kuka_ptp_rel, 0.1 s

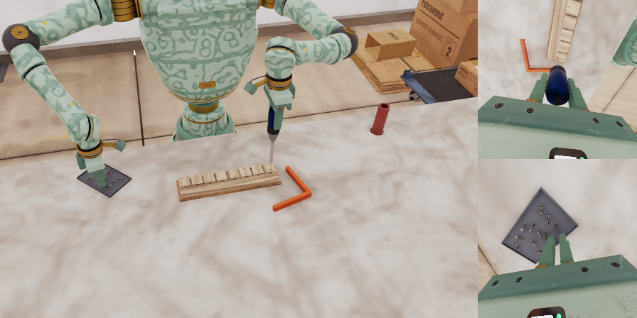R joints 96 63 -125 101 -116 65 -77, 427 -381 796, 0 0 -100, 98 18 0, 10. L joints 80 32 -67 101 127 -134 25, 485 142 985, 0 0 -100, -100 -1 0, 37. Torso joints 315. Base. Camera 1365 -165 1711, -71 16 -69, 22 98 0

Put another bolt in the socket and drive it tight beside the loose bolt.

R: PTP_REL {A1 0.04, A2 -0.41, A3 -0.27, A4 -0.04, A5 0.04, A6 -0.28, A7 -3.00}
R: GRIP(13.0)
L: GRIP(27.0)
